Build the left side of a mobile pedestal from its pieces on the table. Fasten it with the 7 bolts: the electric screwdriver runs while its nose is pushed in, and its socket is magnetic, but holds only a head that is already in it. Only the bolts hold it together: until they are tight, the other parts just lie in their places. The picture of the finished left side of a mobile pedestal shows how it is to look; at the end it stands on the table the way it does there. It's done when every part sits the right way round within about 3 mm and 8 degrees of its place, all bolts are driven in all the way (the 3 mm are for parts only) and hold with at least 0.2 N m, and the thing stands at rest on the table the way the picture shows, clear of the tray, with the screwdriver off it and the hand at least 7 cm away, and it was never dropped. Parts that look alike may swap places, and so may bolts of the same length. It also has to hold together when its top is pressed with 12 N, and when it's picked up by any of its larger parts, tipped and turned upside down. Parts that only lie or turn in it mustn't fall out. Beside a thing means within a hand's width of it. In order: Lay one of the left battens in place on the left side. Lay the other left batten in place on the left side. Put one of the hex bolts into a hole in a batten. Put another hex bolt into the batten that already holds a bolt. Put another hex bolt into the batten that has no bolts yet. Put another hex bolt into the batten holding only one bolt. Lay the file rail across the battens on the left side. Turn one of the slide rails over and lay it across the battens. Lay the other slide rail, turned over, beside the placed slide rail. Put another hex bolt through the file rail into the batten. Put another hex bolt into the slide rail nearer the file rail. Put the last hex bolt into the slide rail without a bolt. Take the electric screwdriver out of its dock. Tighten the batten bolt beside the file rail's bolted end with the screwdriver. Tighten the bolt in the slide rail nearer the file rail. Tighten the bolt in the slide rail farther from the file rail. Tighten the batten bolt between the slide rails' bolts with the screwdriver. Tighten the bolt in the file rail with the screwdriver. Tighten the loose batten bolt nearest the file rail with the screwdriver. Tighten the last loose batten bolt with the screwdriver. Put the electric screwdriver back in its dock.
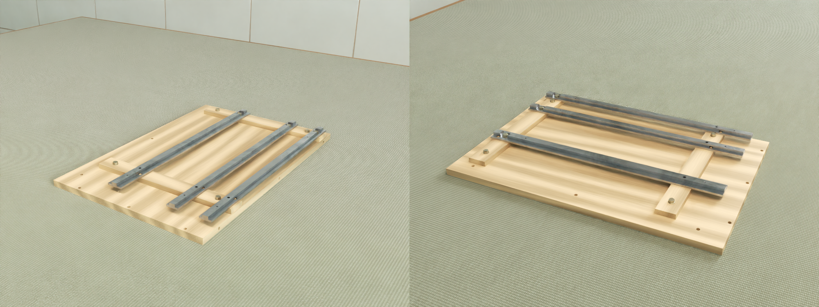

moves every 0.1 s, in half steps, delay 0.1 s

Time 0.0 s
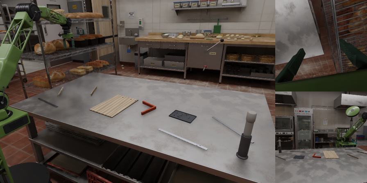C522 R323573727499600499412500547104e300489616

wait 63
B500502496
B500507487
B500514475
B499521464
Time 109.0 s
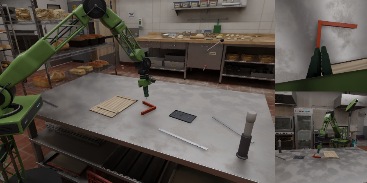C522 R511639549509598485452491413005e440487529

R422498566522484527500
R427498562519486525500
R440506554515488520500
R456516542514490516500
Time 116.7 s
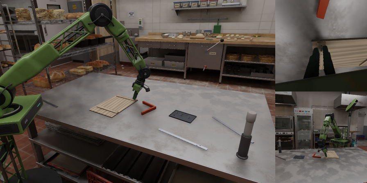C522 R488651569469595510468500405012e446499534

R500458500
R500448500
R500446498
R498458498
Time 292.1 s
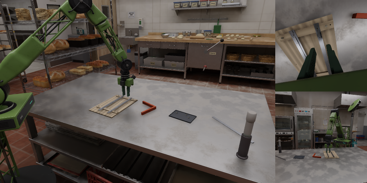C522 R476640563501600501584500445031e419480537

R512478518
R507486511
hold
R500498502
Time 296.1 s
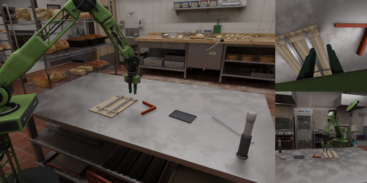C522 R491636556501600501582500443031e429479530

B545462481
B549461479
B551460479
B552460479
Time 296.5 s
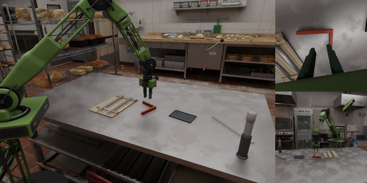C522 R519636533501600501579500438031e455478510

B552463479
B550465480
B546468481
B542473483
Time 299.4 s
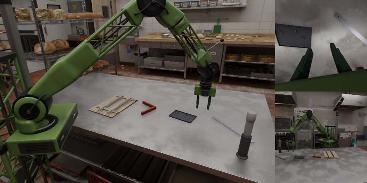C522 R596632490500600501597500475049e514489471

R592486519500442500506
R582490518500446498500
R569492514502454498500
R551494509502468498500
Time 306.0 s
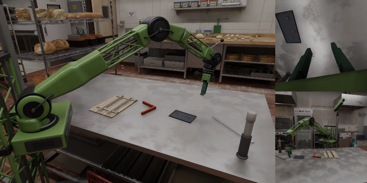C522 R607630533479596483542524588055e523519503

R500506468486440526500
R500504468485442524500
R500506470485442524495
R502506470486440526500
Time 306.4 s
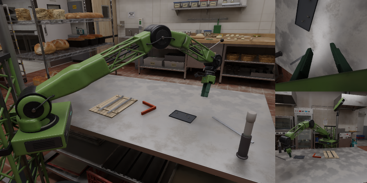C522 R606631526473589463493537593050e525528507

R504506470486440526500
R506504471484440526500
R506504473484440526495
R508506473486440524500
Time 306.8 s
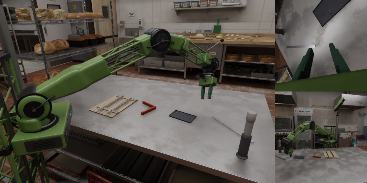C522 R607632519478579442446539574045e525533511

R510502471486440524500
R510504471486440524500
R510506473486440524495
R512504475486440524500
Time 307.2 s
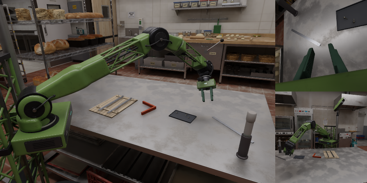C522 R609633512494569428412530537040e523530513

R513504478486440524495
R513506478486442524500
R511510479489446523500
R510520485489456519500
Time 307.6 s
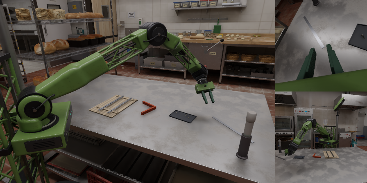C522 R612634507515562423401513491031e520524514

R507528491492468513500
R505536497497480508500
R503530496499492504500
R500524498500498502500
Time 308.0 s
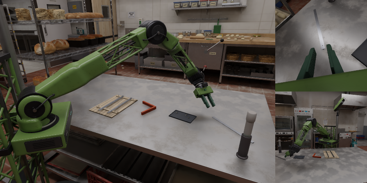C522 R614640504528560426406501465031e520523513

R500516500
hold
R500502500
hold
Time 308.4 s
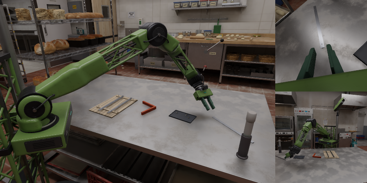C522 R614644504529561426407500464031e521525513

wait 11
R500502498
R501504492
R504508486500500500491
R509512479
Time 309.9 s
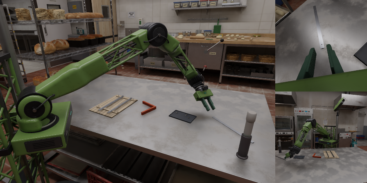C522 R614644503529561426407500464030e521525513

R510516475
R510520475
R507522481
R506524489
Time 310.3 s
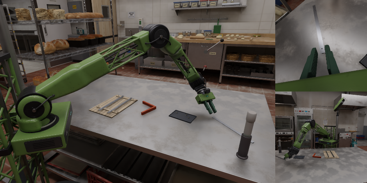C522 R616648498528561426407500464022e523527510

R503520494
R501516496
R501510496
R502508498
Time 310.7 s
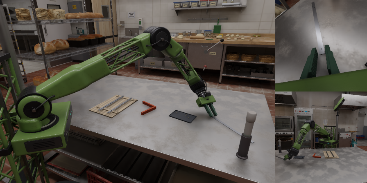C522 R616652496529561426407500464022e525530509

R502506500
R500504500
R500504500
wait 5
R500502500500498500490
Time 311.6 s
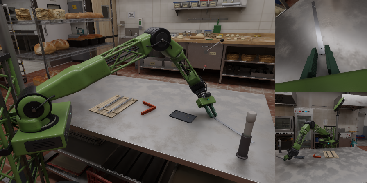C522 R617653496529560426407500464022e525531509

R500502500500498500490
R500500500500500500482
hold
hold
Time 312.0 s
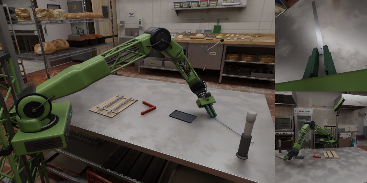C522 R617653496529560426407500464015e525531509

hold
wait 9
R500494500502500500500
R500486500506500503500
R500468500511500506500
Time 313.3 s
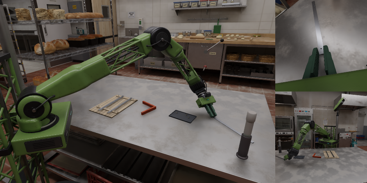C522 R617652496529561427407500464015e525530509

R500452502517500506500
R500436502523500509500
R501426504527500510500
R501420504529500512500
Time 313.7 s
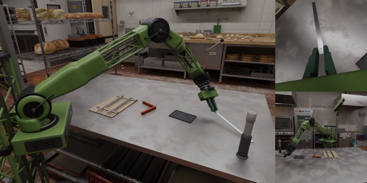C522 R617641496525573436407500464015e522519504

R499420504531500512500
R497422506533500513500
R495422507533500513500
R497424510533500513500
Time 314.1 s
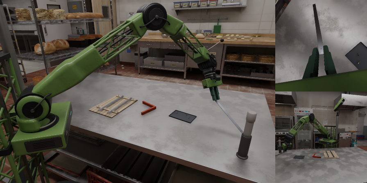C522 R616623498517588456407500464015e517503494

R497428508534500515500
R497432506534500515500
R497436508534500515500
R497442510532500515500
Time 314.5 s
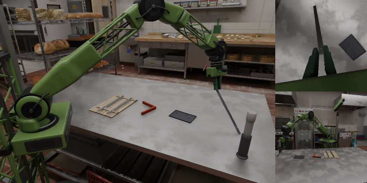C522 R615608500508598480407500464015e513492484

R497444510533500513500
R496450512535500513500
R496454512534500515500
R496462512534500515500
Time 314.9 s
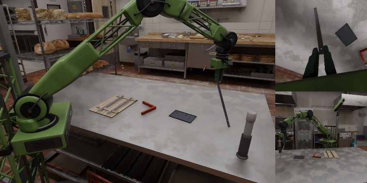C522 R614596503498600505407500464015e512488475

R492464513534500515500
R492470513534500515500
R494476513534500515500
R494482513534500515500
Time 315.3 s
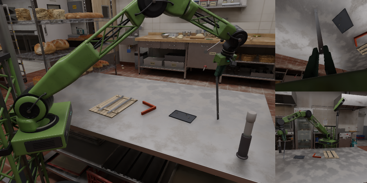C522 R613588506488594530407500463015e514488467

R494488515534500515500
R494494517534500515500
R492500515534500515500
R490504515533500513500
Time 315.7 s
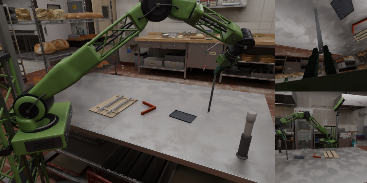C522 R612585509478582554407499463015e518492461

R492512517532500515500
R494516513532500515500
R497522510533500513500
R501524496527500512500
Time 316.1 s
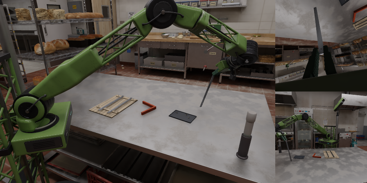C522 R610587513472564572407500463015e523499457

R509526479521500509500
R516530456
R523534439500500500500
R526540429488500496500
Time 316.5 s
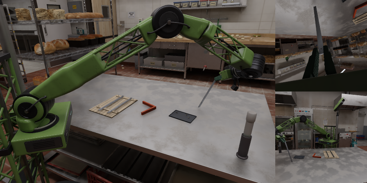C522 R613593506469553579407500463015e529508451

R529542425481500493500
R526550427471500490500
R529556425467500487500
R528560429466500485500
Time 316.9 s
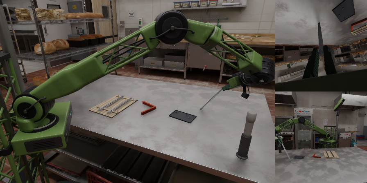C522 R619603490472567569407499463015e532513444

R527564435464500485500
R526566441464500485500
R524568443465500487500
R521574448465500487500
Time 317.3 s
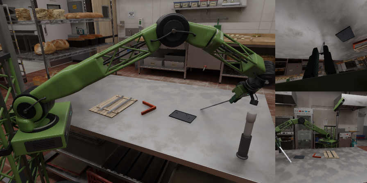C522 R625618475480584550407499463015e533515442

R519578454464500485500
R518582460464500485500
R517584466466500485500
R514578472467500487500
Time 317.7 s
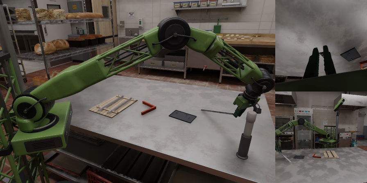C522 R629636465489596527407499463014e535519444

R507568479471500488500
R504558486475500488500
R501546492479500491500
R501536496485500494500
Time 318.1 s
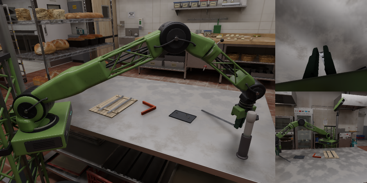C522 R631650460497600508407500463015e537523449

R502528498487500494500
R500522498490500497500
R500514500494500497500
hold
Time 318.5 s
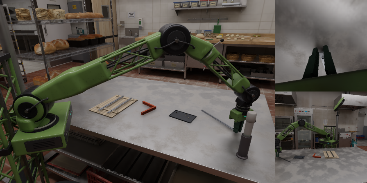C522 R631656459500600500407500463015e537525452

R500502500498500500500
hold
R500500500498500500500
hold
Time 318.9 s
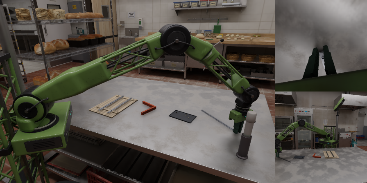C522 R631656459500600499407500464015e538526453

hold
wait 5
R500500500500500500514
R500500500500500500504
hold
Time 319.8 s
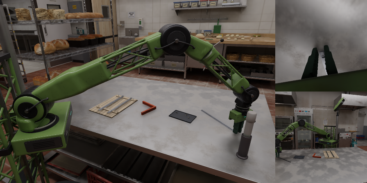C522 R631656459500600499407500464025e537525453

hold
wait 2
R500498500
R500492500
R497482504
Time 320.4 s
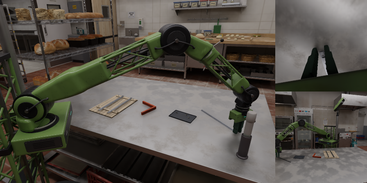C522 R631656459500600499407500464019e537525453

R494474511
R491466523500500500509
R485464538
R479466548500500500518
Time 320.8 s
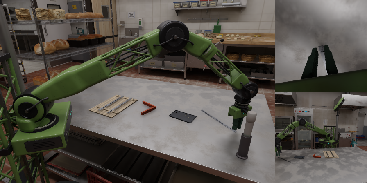C522 R630651462500600499407500463019e535521454

R479470550
R484478542
R488488531
R492492517
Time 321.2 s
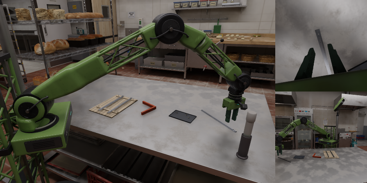C522 R626644472501600499407500463037e532515461

hold
hold
hold
hold
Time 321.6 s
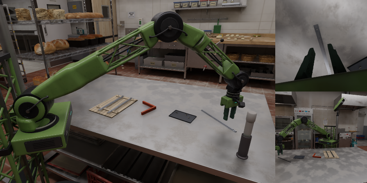C522 R625643474500600499407500464037e531513462

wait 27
R500504502
R499510508
R496518516500500500491
R493528523
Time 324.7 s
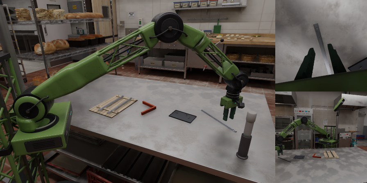C522 R624645476500600499407500464037e531514463

R490536525500502500487
R491540521
R494536513
R497526508
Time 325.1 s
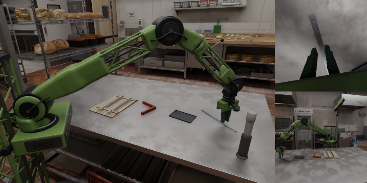C522 R623652481500600499407500464022e532518466

R500516502
R500510500
R500510500
R500508500
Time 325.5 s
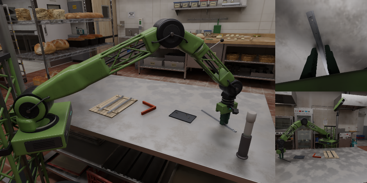C522 R623656481500600499407500464022e534520467

R500506500
R500504500
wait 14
R500504500500500500490
R500504500500500500490
R500504500500500500488
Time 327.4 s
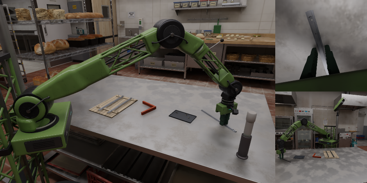C522 R623657481500600499407500464020e534521467

hold
hold
hold
hold
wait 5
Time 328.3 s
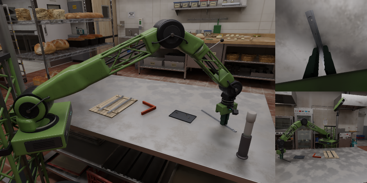C522 R623657481500600499407500464014e534521467

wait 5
R500500500
R500496500
R500488500
R500474500
R500462500
R500456500
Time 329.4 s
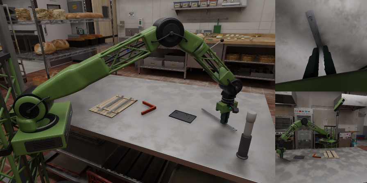C522 R622653481500600498407500464014e533519467

R500456500
R500460500
R500466498
R500476498
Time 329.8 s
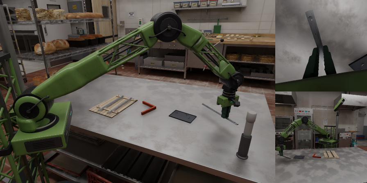C522 R623644481500600498407500464014e530513466

R500488500
hold
hold
hold
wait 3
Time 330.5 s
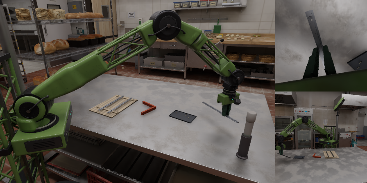C522 R623642481500600498407500464014e529512466

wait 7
B496503501
B489510502
B481517504
B473523507
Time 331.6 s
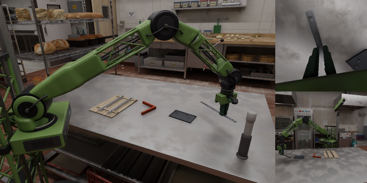C522 R619642484500600499407500464014e527512468

B466529508
B461535509
B457539510
B453541511
